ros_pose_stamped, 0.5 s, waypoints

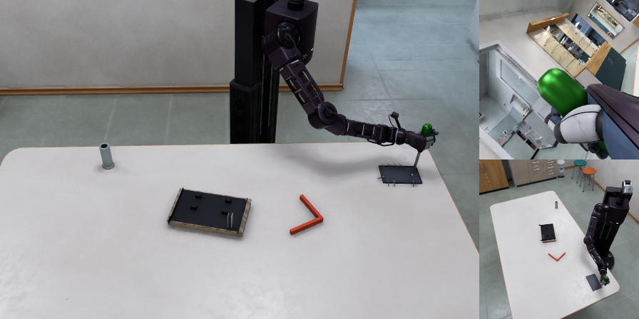R 677 -8 162, 70 71 8, 70 -71 12, 0, tips 30 54 86, 17 30 59, 5 29 59, -7 25 55, -17 25 54. Base. Camera 819 -1646 1328, -39 64 -66, 85 53 1
pose: {position: {x: 0.6770, y: -0.0075, z: 0.1622}, orientation: {x: -0.609, y: -0.297, z: -0.695, w: 0.240}}
gripper: {position: 0.0000}
thumb: {thumb_x: 0.0298, thumb_y: 0.0541, thumb_z: 0.0860}
index: {index_x: 0.0166, index_y: 0.0304, index_z: 0.0593}
middle: {middle_x: 0.0046, middle_y: 0.0294, middle_z: 0.0592}
ring: {ring_x: -0.0074, ring_y: 0.0254, ring_z: 0.0555}
little: {little_x: -0.0174, little_y: 0.0245, little_z: 0.0539}
base: {forward: 0.0000, left: 0.0000, turn_left: 0.000}

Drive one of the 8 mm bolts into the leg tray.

pose: {position: {x: 0.6862, y: -0.1022, z: 0.1601}, orientation: {x: -0.595, y: -0.010, z: -0.753, w: 0.281}}
thumb: {thumb_x: 0.0284, thumb_y: 0.0634, thumb_z: 0.0807}
index: {index_x: 0.0169, index_y: 0.0382, index_z: 0.0417}
middle: {middle_x: 0.0037, middle_y: 0.0382, middle_z: 0.0470}
ring: {ring_x: -0.0087, ring_y: 0.0362, ring_z: 0.0462}
little: {little_x: -0.0184, little_y: 0.0325, little_z: 0.0379}
base: {forward: 0.0002, left: 0.0001, turn_left: 0.001}
